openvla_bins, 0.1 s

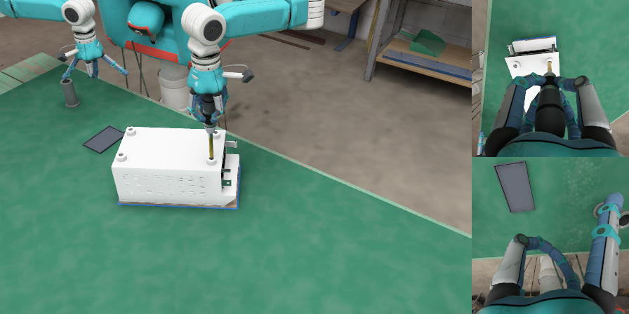R -434 -246 1332, 1 75 66, -10 -66 75, 0, tips 0 -5 111, 91 0 113, 0 5 110, -94 0 111. L -60 -95 976, 1 76 64, 59 52 -62, 22, tips 0 17 122, 18 0 122, 0 -18 122, -17 0 122. Base. Camera 848, 0 -75 -66

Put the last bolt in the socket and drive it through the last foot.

128 128 128 128 128 128 0 128 128 128 128 128 128 128 128 128 128 128 128 128 128 128 128 128 128 14 128 128 128 128 128 128 128 128 128 128 128 128 128 128 128
